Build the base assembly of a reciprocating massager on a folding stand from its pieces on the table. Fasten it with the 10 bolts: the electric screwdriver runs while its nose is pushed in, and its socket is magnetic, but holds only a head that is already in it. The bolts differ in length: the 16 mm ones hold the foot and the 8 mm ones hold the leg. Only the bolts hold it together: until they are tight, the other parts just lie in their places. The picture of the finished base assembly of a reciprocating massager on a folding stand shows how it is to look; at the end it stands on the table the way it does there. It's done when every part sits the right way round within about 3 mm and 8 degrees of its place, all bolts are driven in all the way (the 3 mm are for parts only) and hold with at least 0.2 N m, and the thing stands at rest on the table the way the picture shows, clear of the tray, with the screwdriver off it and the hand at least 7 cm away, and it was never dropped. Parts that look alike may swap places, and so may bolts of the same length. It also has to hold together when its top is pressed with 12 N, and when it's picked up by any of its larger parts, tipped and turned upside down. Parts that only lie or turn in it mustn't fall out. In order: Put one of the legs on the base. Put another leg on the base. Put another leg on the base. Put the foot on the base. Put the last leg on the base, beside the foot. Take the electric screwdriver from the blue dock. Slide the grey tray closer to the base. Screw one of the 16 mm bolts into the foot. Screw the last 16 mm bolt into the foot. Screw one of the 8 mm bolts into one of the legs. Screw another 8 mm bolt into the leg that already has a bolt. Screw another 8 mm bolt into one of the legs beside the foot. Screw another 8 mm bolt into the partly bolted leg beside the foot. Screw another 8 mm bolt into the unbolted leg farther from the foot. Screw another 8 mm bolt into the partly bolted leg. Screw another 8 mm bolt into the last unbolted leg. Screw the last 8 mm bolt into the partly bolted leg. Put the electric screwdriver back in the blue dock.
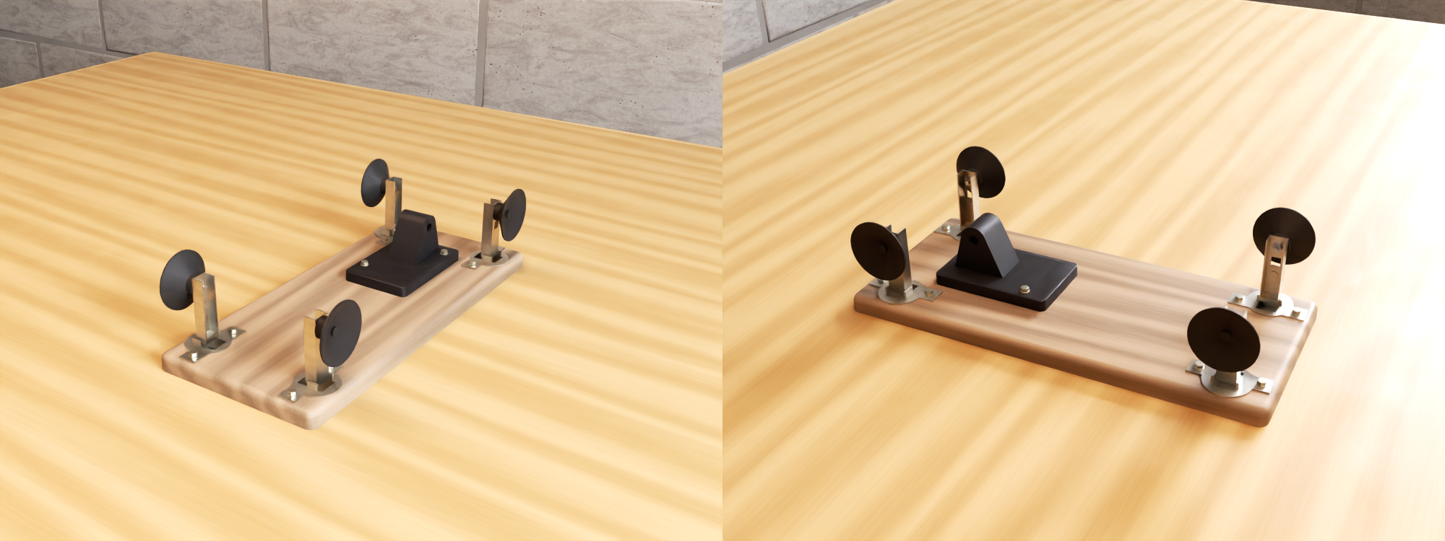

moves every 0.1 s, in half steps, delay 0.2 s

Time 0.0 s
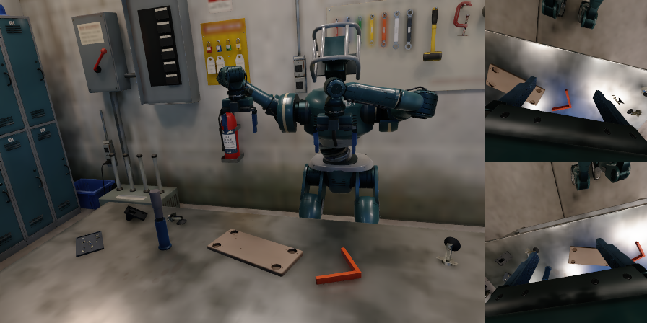C519 R490582584500600500594500466110e479535658 L570596538500600500594500466110e642562541

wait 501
B505500500
B517500500
B533500500
B546500500
B552500500
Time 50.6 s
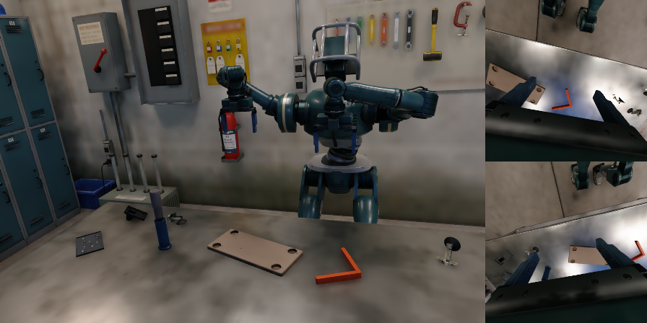C519 R490582582500600500594500466110e478535655 L569595536500600499594500466110e641562538

B550500500
B542500499
B529500499
B513500500
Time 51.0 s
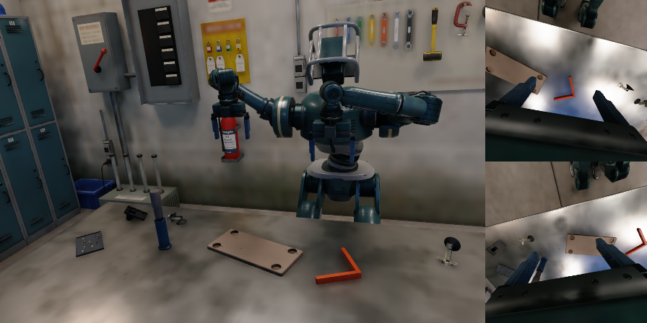C519 R482582561500600500594500466110e471535635 L562596515500600500594500466110e634562518

hold
hold
hold
hold
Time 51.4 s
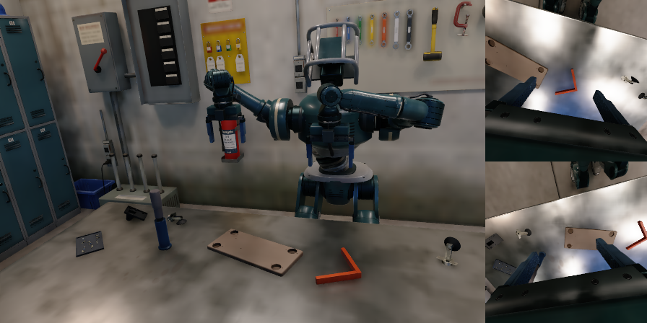C519 R479582554500600500594500466110e469535628 L559596507500600500594500466110e631562511

hold
hold
hold
hold
hold
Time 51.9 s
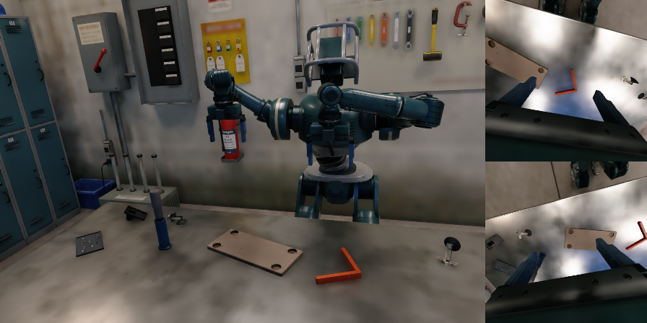C519 R480582555500600500594500466110e469535628 L559596508500600500594500466110e632562511

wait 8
L504502499500498500460
L516508497501496502460e524490500
L536516492503492503460
L562524486507486505460e572510498
L576532481508482506460
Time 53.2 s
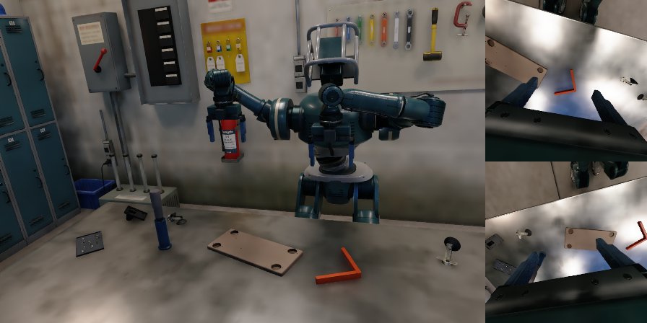C519 R479582554500600500594500466110e469535628 L560597508499600500594501467099e634561511

L582534476508480506460
L585536476511478506463
L588540479511478506500
L589542480511478504500
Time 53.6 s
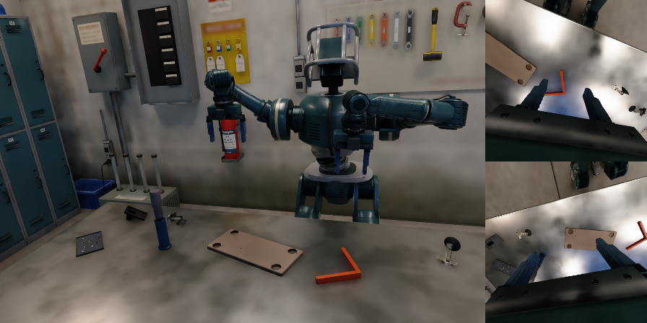C519 R480582554500600500594500466110e469536628 L576603504495600505598506480063e652566511

L586540480511478504500
L585536479511480504500
L586534477511480504500e573518537
L588536476511478504500
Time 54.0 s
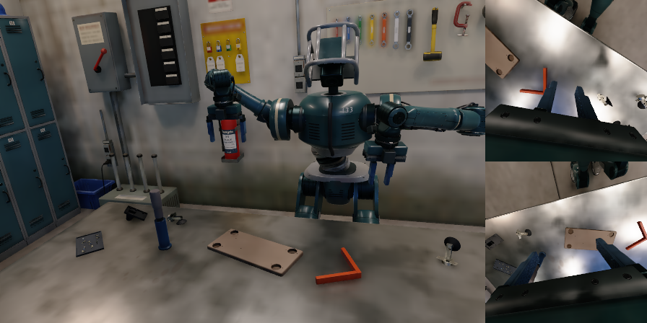C519 R480582554500600500594500466110e469536628 L598613498488599512599512500035e676575518

L589540475511478504500
L588540476511480501500
L589538477511480501500
L589538480513480502500
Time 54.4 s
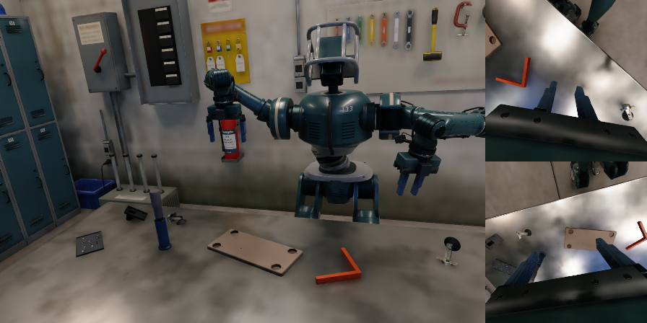C519 R480582554500600500594500466110e468535628 L615620494483597518598514515035e687578525

L592536480513480502500
L593536479513480502500
L592536480514480501500
L590538485513480499500
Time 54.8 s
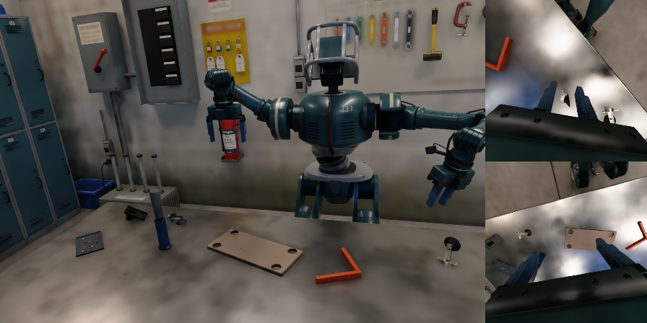C519 R480582554500600500594500466110e468535628 L635628489478595524594514531035e696582533

L587538484513480499500
L586538480513480499500
L588538476513480499500
L589538475516480500500
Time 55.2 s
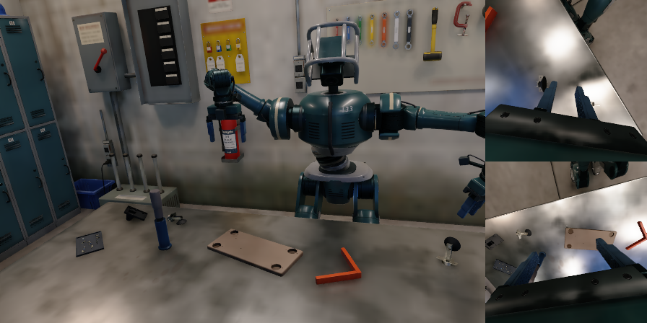C519 R480582554500600500594500466110e468535628 L655637485473591530588511547035e700584538

L591538473516480500500
L582540476513484499500e467512465
L565540486511486498500
L541532496507490496500
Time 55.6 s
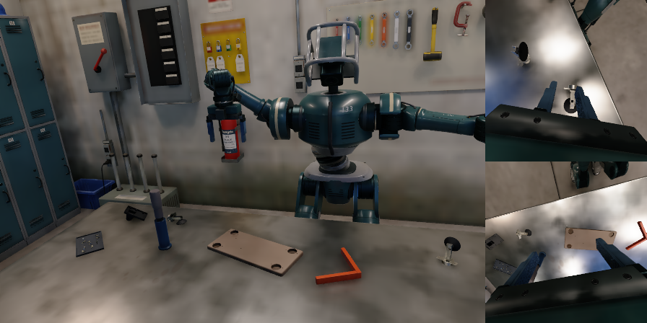C519 R480582554500600500594500466110e468535628 L675645480467587536579505561035e697587534

L520526501503496497500
L504518502
hold
hold
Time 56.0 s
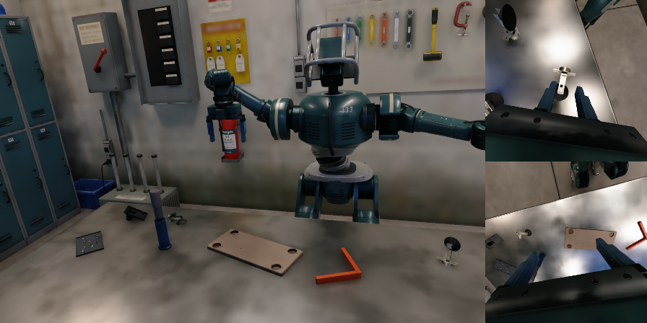C519 R480582554500600500594500466110e469535628 L686652478465585539575500567035e691590529

hold
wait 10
L498502501
L494506500
L492516499501498502500
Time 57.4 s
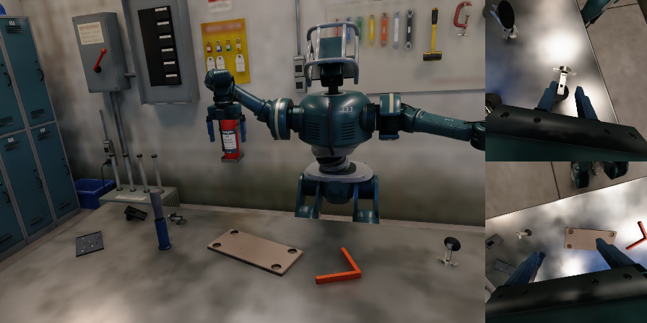C519 R480582554500600500594500466110e469535628 L686653478466586539575500566035e691590529

L487526503
L484530506
L484532509
L487528509
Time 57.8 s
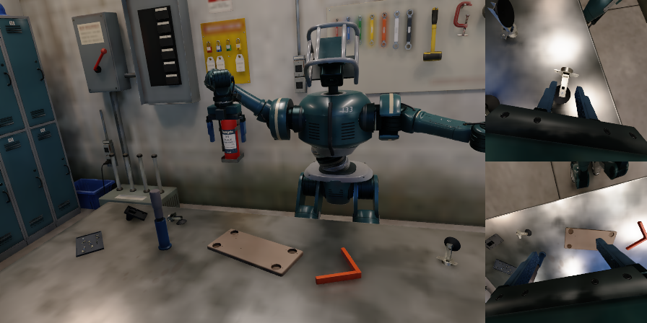C519 R479582554500600500594500466110e469535628 L684657479465585539574500567035e691591529

L491520511
L494512508
L498506504
hold
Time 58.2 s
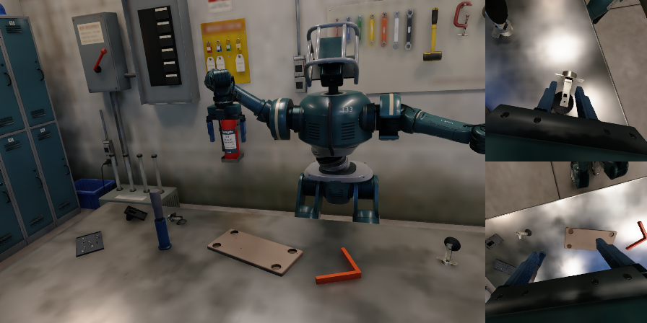C519 R480582554500600500594500466110e469535628 L681663481465585539574500567035e692593531

hold
L500500500502502499464
hold
L498500501500500500500
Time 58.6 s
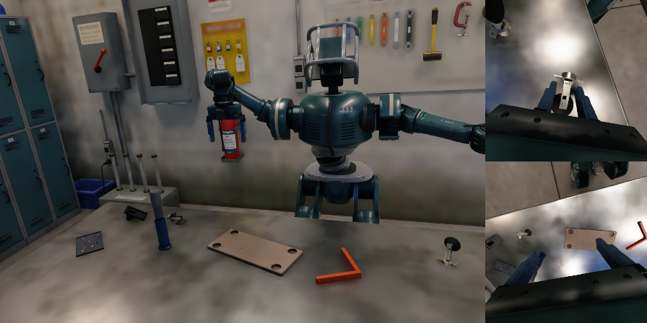C519 R480582554500600500594500466110e469535628 L680664481465585539574500567035e693593531

hold
hold
hold
hold
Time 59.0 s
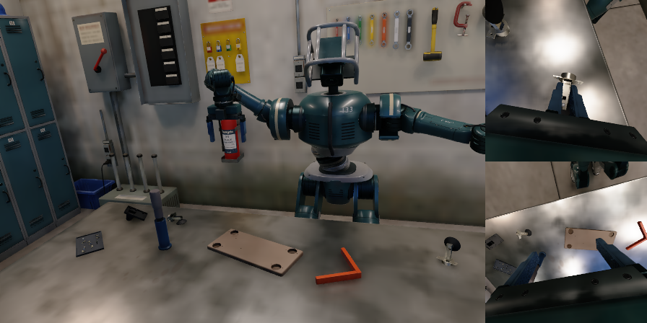C519 R480582554500600500594500466110e469535628 L680664481465585539574500567013e693593531

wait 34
L502496499
L502488499
L499472498
L496456501
L487448503498502501500
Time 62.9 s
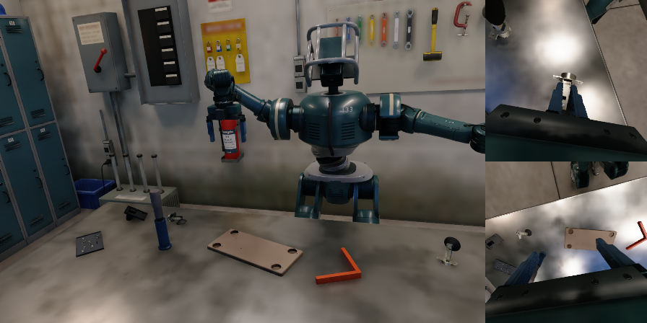C519 R480582554500600500594500466110e469535628 L680662481465585539574500567013e693593531

L472446501493504504500
L449452500487508506500
L422462499482512510500
L402470498478516511500
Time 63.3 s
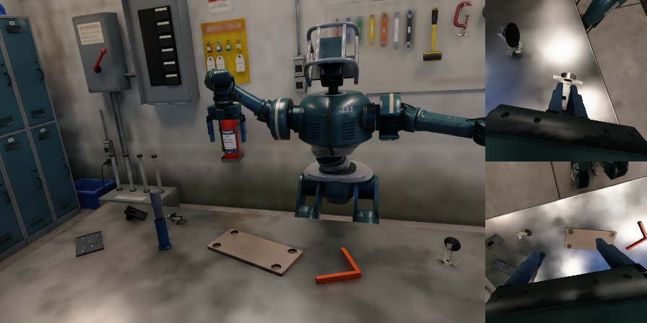C519 R480582554500600500594500466110e469535628 L676651481465586536576504565013e697589534

L397474498475518511500
L395476496474518510500
L397478498474518510500e497490497
L397480498474518510500
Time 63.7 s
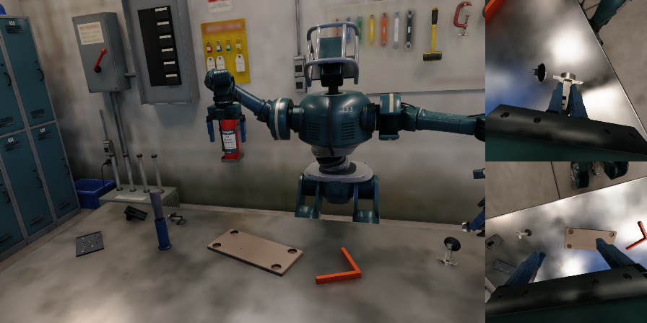C519 R480582554500600500594500466110e469535628 L655644481463589526583519553013e699586538

L398484496473518508500
L397490498474518507500
L394494500473518505500
L391502503473518505500
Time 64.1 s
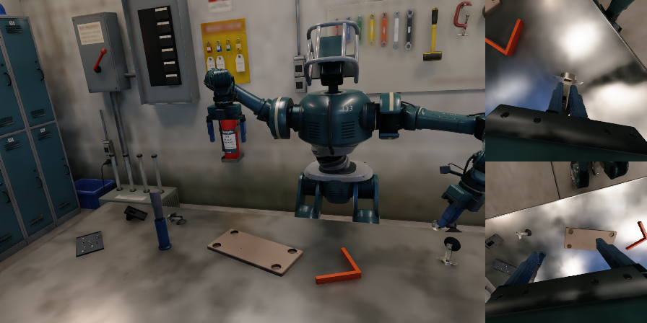C519 R480582554500600500594500466110e468535628 L632640480460591513587534535013e698585535

L389508501473518505500e464504465
L392510502473518503500
L397506500472518501500
L398504499472518501500
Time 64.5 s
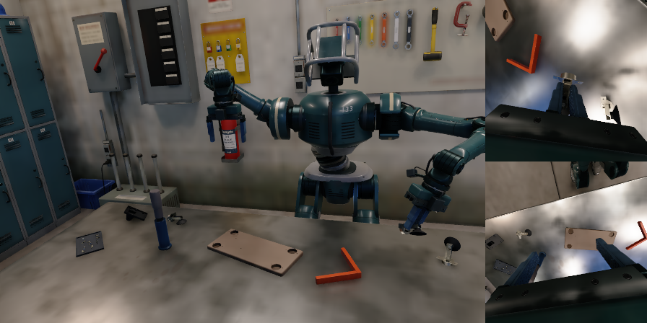C519 R480582554500600500594500466110e468535628 L607641481458591500590542515013e691587528

L398506499472518501500
L397508498472518498500e432502459
Re500502500 L397506498472518498500
L398502496470518497500
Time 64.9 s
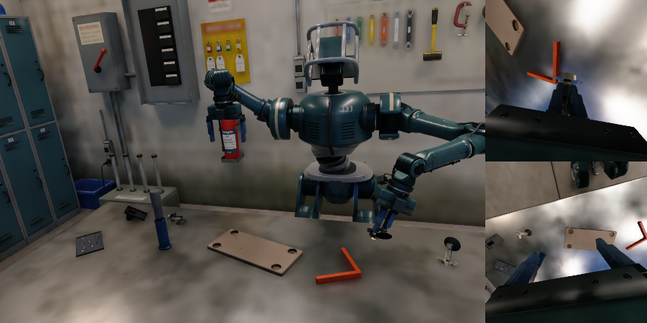C519 R480582554500600500594500466110e469535628 L584642481457589486590542493013e679589520

L401504499472518495500
L399512501473518494500
L394510497472516495500
L392508499471516494500
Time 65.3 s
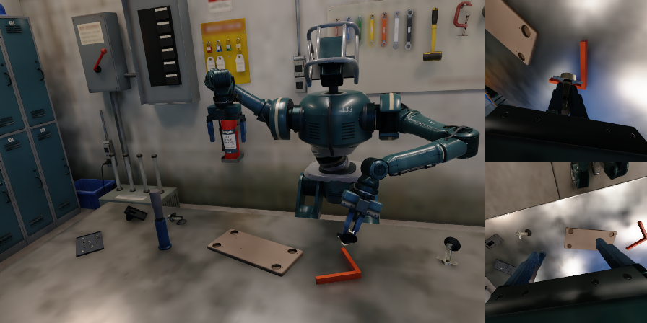C519 R480582554500600500594500466110e469535628 L559644480457586472589534469013e656588510

L394506500471516491500
L394506500471516491500
L397508500471516491500
L402510498472514490500
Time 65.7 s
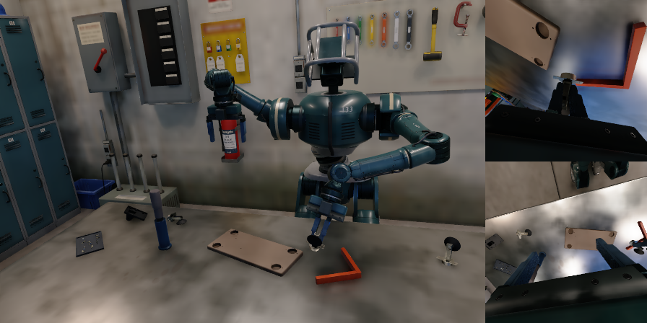C519 R480582554500600500594500466110e469535628 L538646480458582461586522454013e638589508

L408516498475514490500
L424524498479512492500
L447534494483508493500
L469534495
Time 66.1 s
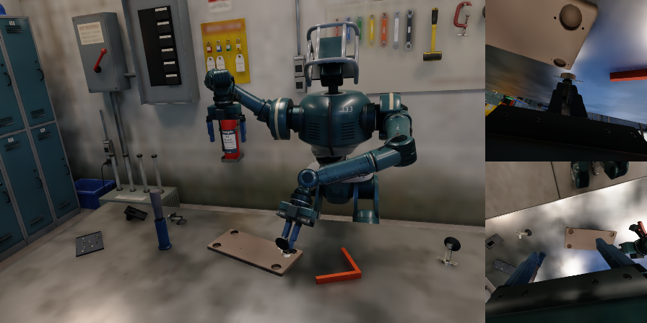C519 R479582554500600500594500466110e469535628 L516649480459576450581505441013e615591512

L489528499
L500518500499500498500
L502508499
hold
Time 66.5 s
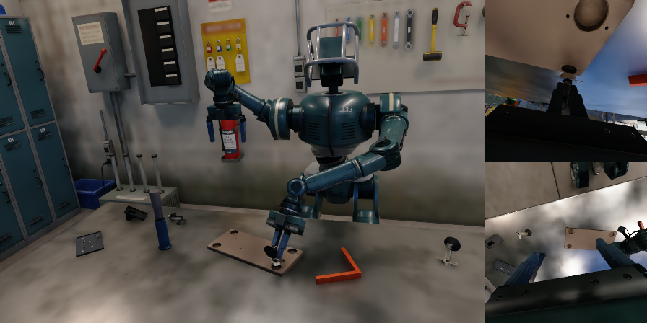C519 R479582554500600500594500466110e469535628 L510655480459574447579500439013e605595517

hold
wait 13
L500502500
L497506500
L497510500
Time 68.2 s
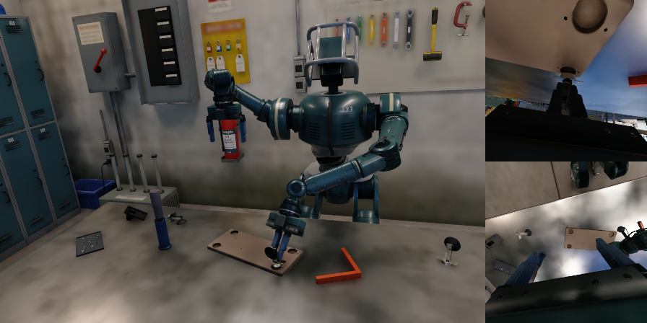C519 R480582554500600500594500466110e469535628 L510656480459574447579500439013e605595517

L497508500
L498506501
L498506501
L497506500
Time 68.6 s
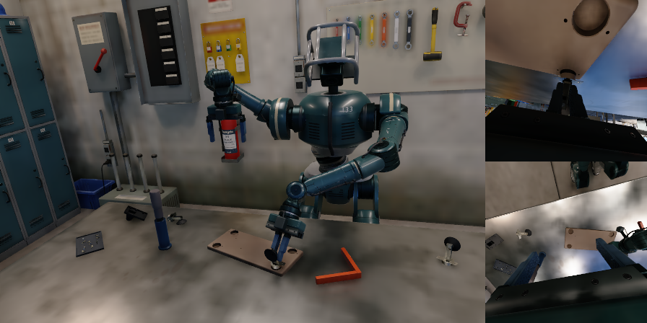C519 R480582554500600500594500466110e469535628 L510657480460574447579500439013e604596518

L499504498
L499502498498500501500
L497504497
L499504496497500503500
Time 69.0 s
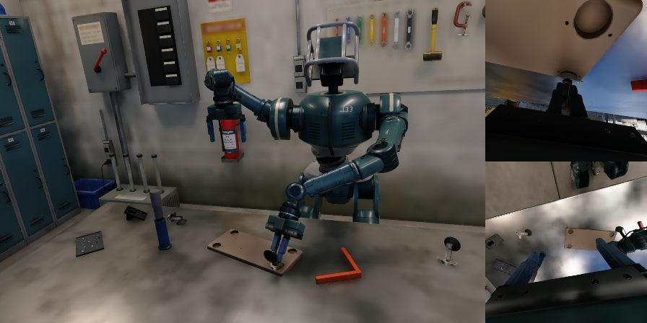C519 R480582555500600500594500466110e469535628 L509658480460574447579500439013e603597518

L502504499494502505500
L503504500491500508500
L503506503490500506500
L503508503493500504500
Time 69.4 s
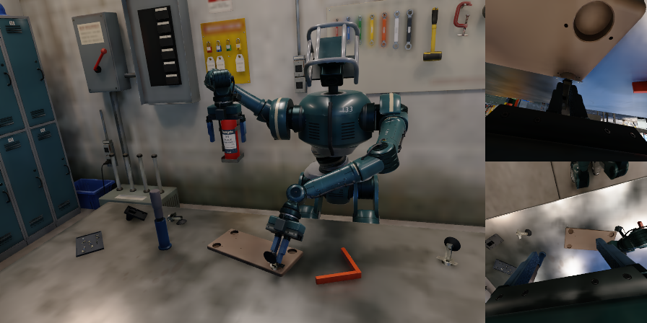C519 R479582554500600500594500466110e469535628 L509659480458572445579500439013e604597518

L503508503495500504500
L501506502
L501506502
L500506500
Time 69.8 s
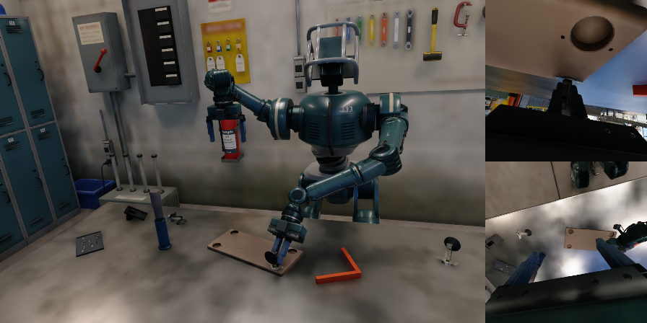C519 R479582554500600500594500466110e469535628 L510661480455567441579500439013e606599518

hold
hold
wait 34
L500506500502500499523
hold
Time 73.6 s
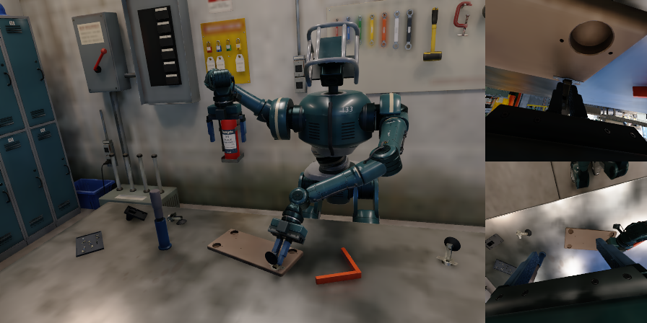C519 R480582555500600500594500466110e469535628 L510661480454566440579500439013e606600518

hold
hold
hold
hold
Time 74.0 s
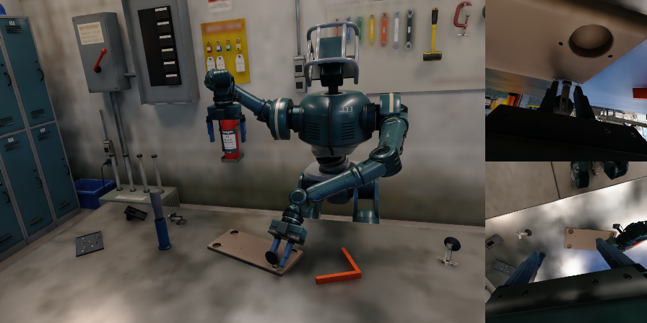C519 R479582554500600500594500466110e469535628 L510662480455566441579500439035e606600518

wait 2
L503496503
L507492508
L513484515
L522476526
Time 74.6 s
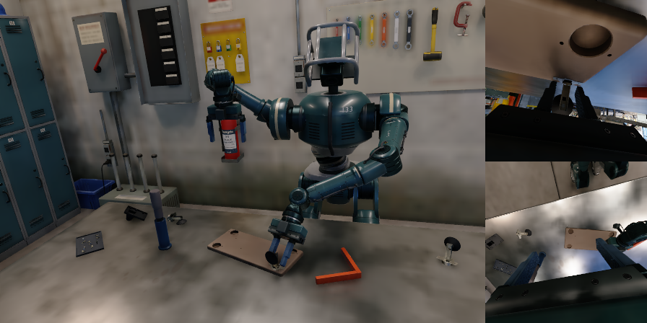C519 R479582554500600500594500466110e469535628 L510661481455566441579500439036e606600518

L535466525505494503500
L551460516516484510500
L569460506527470516500
L584464498538458522500
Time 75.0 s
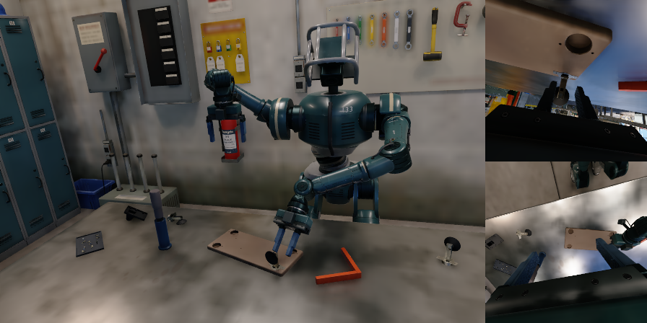C519 R479582554500600500594500466110e469535628 L516655485455567441581503442036e612597514

L595468493545448524500
L603472490548444524500
L603474487545442524500
L604476485544438523500
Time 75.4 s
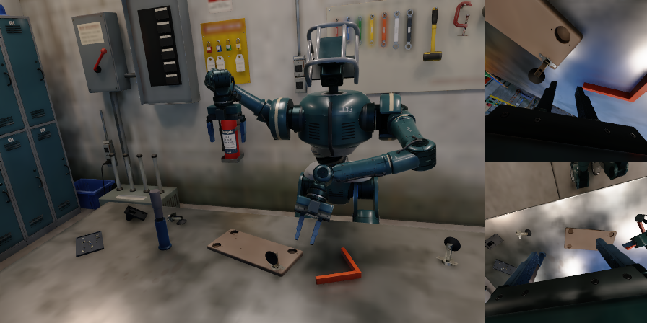C519 R480582554500600500594500466110e469535628 L538646485462578450593534482036e634594509

L604484485543436518500
L603494487541436517500
L604500488540434515500
L608502490539432514500
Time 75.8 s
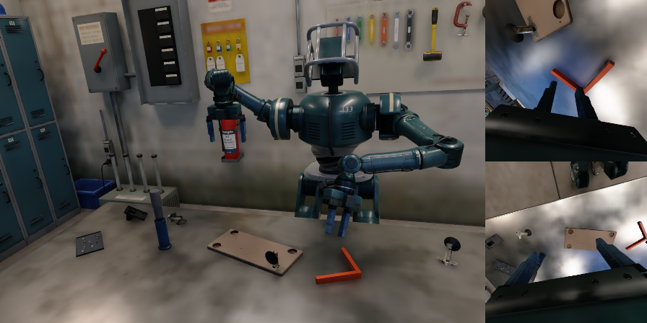C519 R480582554500600500594500466110e469535628 L558642482470586459584545531036e648595510

L610502489536432511500
L612502485534432508500
L612504485532430506500
L607504486530430503500
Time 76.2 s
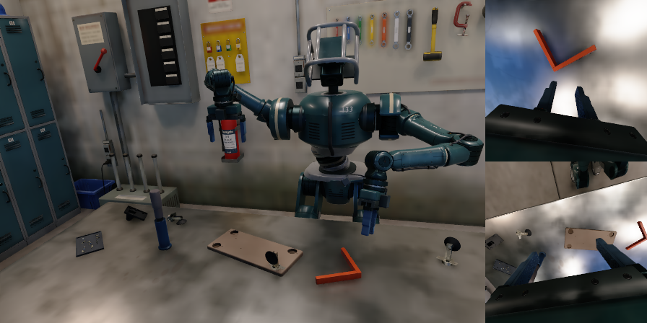C519 R480582554500600500594500466110e469535628 L582642479478593471550536579036e665595514

L606504487530428500500
L606504490527428497500
L604502488523428496500
L604500485522426494500
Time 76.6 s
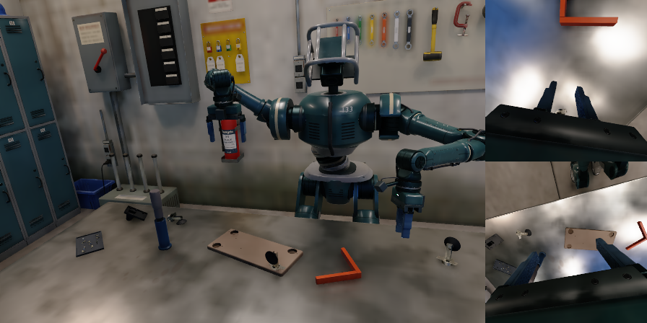C519 R480582554500600500594500466110e469535628 L606643476488598484499516599036e678594520

L597502486520432493500
L580510488516444494500
L557516492510460494500
L533518495506478495500
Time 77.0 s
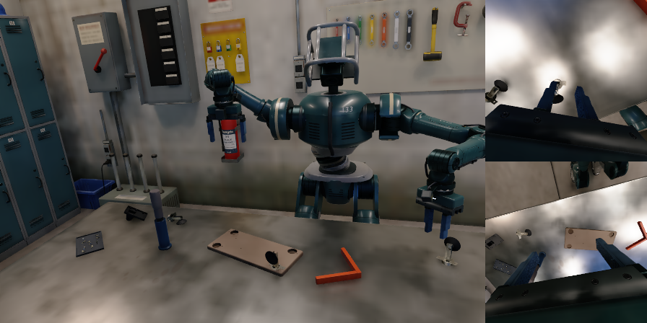C519 R480582554500600500594500466110e469535628 L629643473497600497449502586036e686593525

L514514498
hold
hold
L499500498500500500500
